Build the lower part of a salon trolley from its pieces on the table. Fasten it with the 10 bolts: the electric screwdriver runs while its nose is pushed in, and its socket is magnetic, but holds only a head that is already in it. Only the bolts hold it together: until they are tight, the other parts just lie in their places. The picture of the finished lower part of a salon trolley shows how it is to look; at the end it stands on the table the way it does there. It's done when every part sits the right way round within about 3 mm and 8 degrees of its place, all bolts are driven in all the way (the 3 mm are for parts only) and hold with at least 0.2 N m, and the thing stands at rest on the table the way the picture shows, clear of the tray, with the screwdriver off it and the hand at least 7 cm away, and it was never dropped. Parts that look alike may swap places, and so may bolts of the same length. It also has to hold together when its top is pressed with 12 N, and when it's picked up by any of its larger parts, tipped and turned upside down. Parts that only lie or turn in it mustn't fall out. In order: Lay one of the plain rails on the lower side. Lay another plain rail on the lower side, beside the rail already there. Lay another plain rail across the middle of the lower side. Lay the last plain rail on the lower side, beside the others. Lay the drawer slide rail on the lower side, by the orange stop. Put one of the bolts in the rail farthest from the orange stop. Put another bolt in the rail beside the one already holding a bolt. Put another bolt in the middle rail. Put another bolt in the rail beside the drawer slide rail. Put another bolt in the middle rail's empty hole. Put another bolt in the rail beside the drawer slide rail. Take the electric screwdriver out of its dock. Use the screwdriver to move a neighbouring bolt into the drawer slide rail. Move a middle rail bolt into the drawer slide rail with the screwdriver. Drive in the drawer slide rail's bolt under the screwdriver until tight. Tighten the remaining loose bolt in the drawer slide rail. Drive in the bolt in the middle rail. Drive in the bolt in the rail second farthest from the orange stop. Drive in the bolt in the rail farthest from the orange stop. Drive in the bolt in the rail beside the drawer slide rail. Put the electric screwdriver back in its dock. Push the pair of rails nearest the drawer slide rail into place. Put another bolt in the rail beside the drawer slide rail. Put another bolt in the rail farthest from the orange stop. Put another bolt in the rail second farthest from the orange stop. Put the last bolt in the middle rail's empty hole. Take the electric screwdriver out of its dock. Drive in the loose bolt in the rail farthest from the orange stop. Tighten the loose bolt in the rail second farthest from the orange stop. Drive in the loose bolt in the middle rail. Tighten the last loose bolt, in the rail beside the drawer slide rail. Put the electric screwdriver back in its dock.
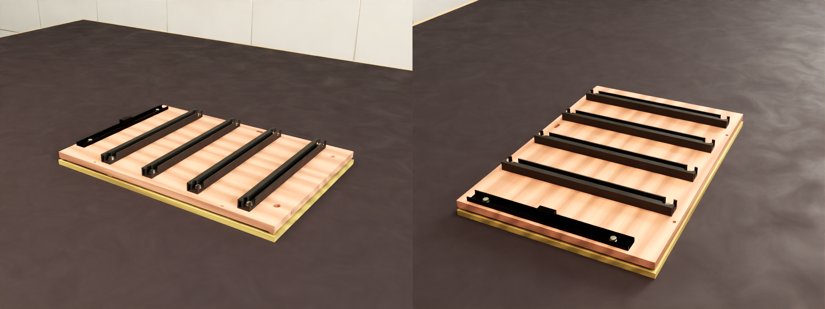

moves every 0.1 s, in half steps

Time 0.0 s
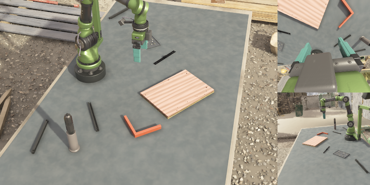C541 R498728573500600501471501404094e439671624

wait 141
R500500500500502500460
R497500497500510500460
R491498490499522498460
R480496483499542496500
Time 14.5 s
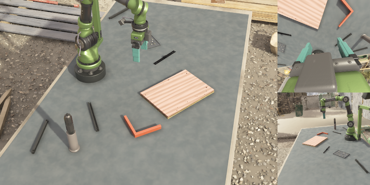C541 R497728572500600501464501407082e439671624

R471494475496560495465
R466492473496572495500
R464492471496578495500
R463494469494578495500
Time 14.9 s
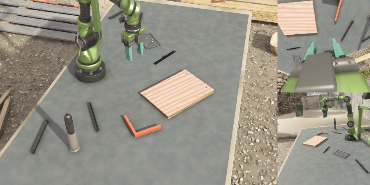C541 R490726566503600497423501436047e436670625

R463494469493578498500
R463492469493580498500
R461492470493580498500
R461494470494578500500
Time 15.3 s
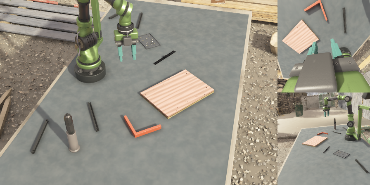C541 R484725560502600491402500481047e434670626

R460496471494578500500
R459498469494580502500
R461500468494580502500
R461500470493580504500
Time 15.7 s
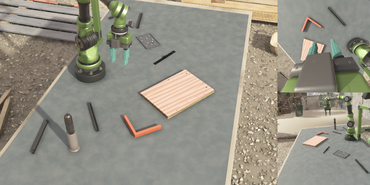C541 R474724553494599488411500545047e435670625

R461500470494578506500
R462500472495578506500
R460500473495578506500
R458500473495578506500
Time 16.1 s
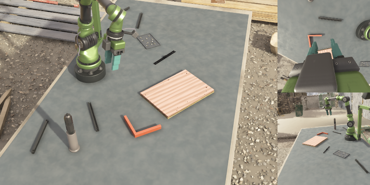C541 R466724547483598491450499587047e438671620

R458504473497578505500
R463518474500576506500
R466536477500572506500
R469564480500566506500
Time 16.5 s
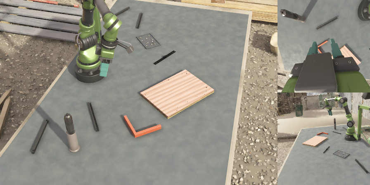C541 R458728541476597502504499600047e443673613

R471586482500560506500
R474600483502558506500
R476602484501558504500
R476602484501558504500
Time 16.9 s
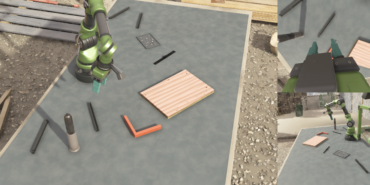C541 R452748538476596514547499588047e448678604

R476602484501556504500e516532445
R476602484501558504500
R476600484503558503500
R478600484503556503500
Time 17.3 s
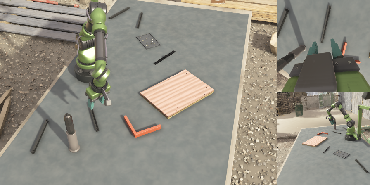C541 R447769534481595526579499561047e452686591

R480598483503552501500
R485590486503542501500
R489576491501530502500
R494552494500516500500
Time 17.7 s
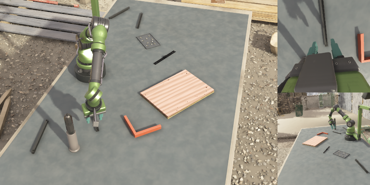C541 R444789531488594533594500533047e454697580

R497530497
R500514500
hold
R500500500500500500500
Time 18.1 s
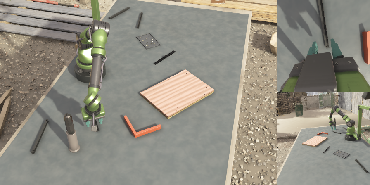C541 R443793531490594533595500531047e454699578

hold
hold
hold
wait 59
R501500502498500501482
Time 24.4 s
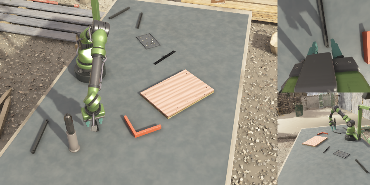C541 R443793531490594533595500531047e454699578

R500502508493500498500
R499504517486500494500
R495508533472502492500e484444549
R495512545464502490500
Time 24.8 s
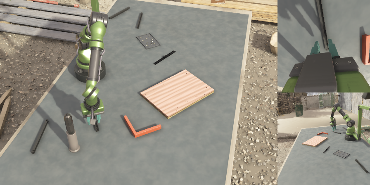C541 R443794536494598519595500530029e453692584

R497516545465500490500
R499520536470500490500
R500522521481500493500
R499522509491500499500
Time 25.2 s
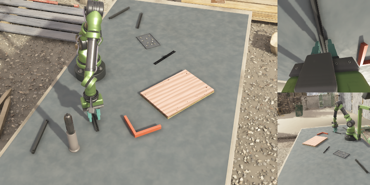C541 R442798543500600501595499530029e449683594

R497516503
R499512503500500500472
hold
R499502498
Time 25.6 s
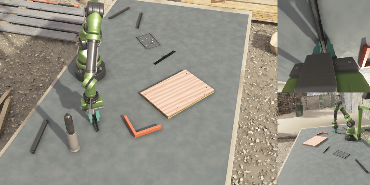C541 R442801543500600500596500530015e449684593

hold
hold
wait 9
R500496500
R501488502
